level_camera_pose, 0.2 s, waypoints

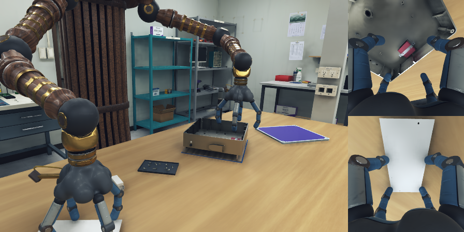R -202 413 489, 0 100 0, 67 0 74, 125, tips 0 -72 179, 75 3 179, 3 73 179, -74 -2 179. L 304 304 1080, 0 100 1, 37 -1 93, 149, tips 0 84 179, 84 0 179, 0 -84 179, -84 0 179. Base. Camera 1198, 0 25 97, 100 -1 0
R450603372500600500567500574125t500500500i500500500m500500500r500500500 L576576520500600501537499593149t500500500i500500500m500500500r500500500 B500500500

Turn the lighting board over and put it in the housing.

R450602372500600500567500574111t500509499i484497499m497486499r515503499
